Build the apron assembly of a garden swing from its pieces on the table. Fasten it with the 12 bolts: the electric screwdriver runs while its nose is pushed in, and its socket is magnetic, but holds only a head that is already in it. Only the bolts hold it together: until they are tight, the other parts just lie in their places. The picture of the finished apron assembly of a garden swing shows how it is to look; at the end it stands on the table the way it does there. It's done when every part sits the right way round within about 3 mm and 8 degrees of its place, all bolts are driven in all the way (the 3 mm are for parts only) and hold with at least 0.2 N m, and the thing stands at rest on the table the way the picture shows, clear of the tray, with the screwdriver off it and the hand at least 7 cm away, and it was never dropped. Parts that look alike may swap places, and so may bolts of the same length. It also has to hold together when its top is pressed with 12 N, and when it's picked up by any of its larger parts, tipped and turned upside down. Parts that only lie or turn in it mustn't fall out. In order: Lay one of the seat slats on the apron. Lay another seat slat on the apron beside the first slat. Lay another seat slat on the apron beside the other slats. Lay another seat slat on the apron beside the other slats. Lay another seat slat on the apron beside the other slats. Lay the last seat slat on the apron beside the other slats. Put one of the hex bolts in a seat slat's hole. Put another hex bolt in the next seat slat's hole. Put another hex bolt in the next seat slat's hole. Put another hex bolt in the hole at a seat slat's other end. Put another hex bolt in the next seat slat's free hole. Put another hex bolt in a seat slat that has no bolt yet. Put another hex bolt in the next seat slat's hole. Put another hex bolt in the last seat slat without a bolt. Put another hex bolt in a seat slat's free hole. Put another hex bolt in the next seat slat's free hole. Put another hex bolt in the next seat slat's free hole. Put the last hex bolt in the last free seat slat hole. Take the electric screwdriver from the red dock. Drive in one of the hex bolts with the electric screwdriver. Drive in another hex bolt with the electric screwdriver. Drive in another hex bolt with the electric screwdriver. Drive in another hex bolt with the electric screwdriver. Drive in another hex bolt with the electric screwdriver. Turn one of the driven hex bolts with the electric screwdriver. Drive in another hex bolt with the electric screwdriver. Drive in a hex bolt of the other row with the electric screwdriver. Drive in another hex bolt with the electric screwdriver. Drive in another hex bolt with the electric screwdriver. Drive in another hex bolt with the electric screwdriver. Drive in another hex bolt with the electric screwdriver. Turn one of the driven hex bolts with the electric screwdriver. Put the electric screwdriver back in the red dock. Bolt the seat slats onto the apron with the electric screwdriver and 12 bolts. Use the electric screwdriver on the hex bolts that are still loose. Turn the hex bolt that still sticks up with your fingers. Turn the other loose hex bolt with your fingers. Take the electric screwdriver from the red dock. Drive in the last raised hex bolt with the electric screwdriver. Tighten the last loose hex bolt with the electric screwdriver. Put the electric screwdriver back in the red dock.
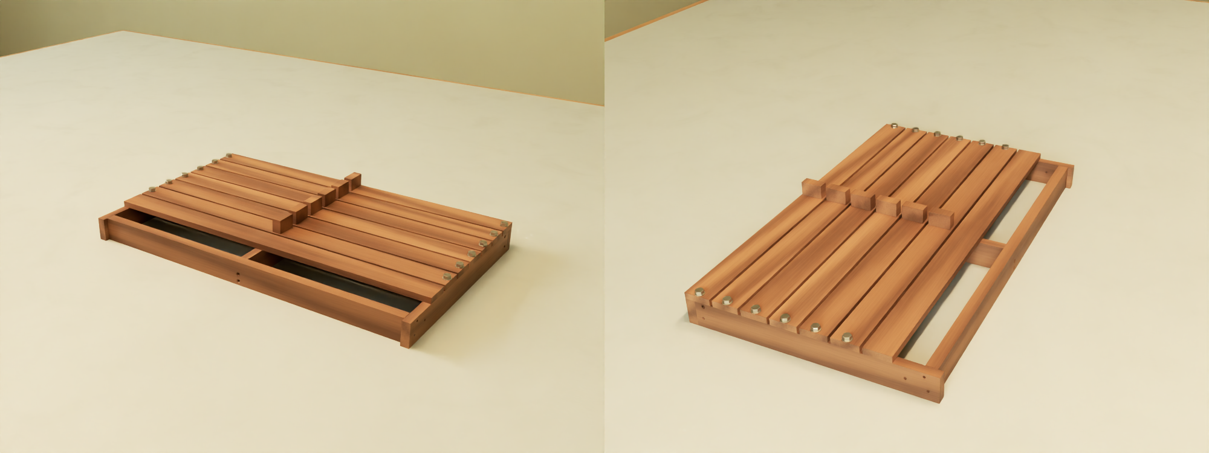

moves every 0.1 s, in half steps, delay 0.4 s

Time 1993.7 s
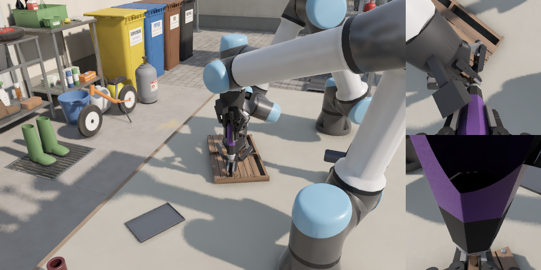C528 R521658488483564425403501522010 L521627488500600501566500425027

hold
hold
hold
hold
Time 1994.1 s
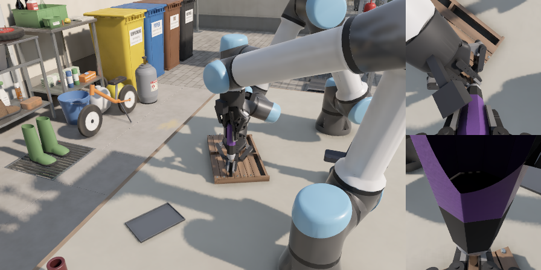C528 R521658488484564425402501522010 L521627488500600501566500425027

hold
hold
hold
hold
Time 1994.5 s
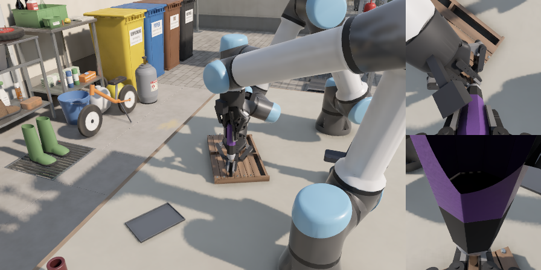C528 R521658488484564425402501522010 L521627488500600501566500425027

hold
hold
hold
hold
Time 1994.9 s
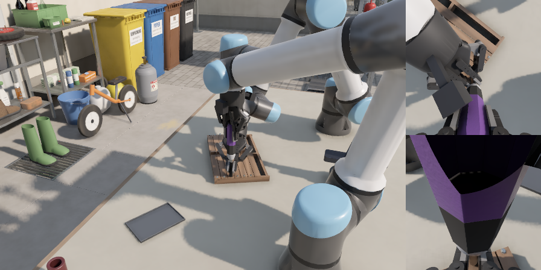C528 R522658488484564425402501522010 L521627488500600500566500425027

hold
hold
hold
hold
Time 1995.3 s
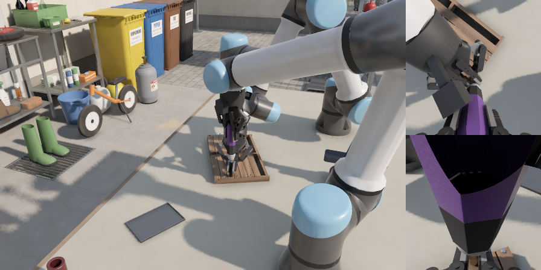C528 R522658488484564425402501522010 L521627488500600500566500425027

hold
hold
hold
hold
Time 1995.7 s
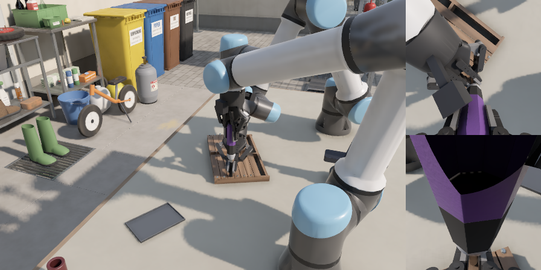C528 R522658488484564425402501522010 L521627488500600500566500425027

hold
hold
hold
hold
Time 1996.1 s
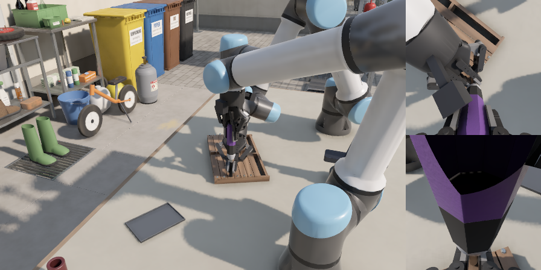C528 R522658488484564425402501522010 L521627488500600500566500425027

hold
hold
hold
hold
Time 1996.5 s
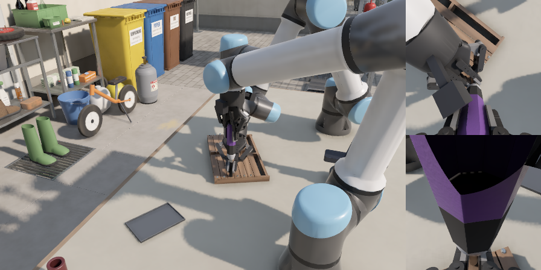C528 R522658488484564425402501522010 L521627488500600501566500425027

hold
hold
hold
hold
